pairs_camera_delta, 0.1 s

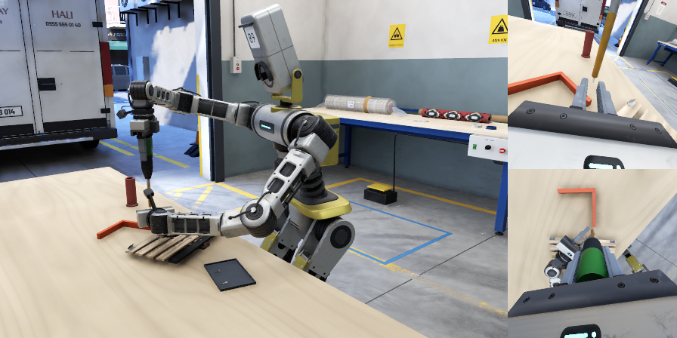R -348 -43 1368, 1 97 24, 15 -24 96, 37. L -340 143 1401, -37 -6 93, 93 -10 36, 18. Base. Camera 1306, -1 -97 -24

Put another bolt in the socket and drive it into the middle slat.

R: position x=+0 y=-6 z=-1 grip=-37 | L: position x=+3 y=+2 z=-6 rotation rx=+0.1 ry=+0.0 rz=+0.1 | base forward=+0 left=+0 turn_left=+0.0
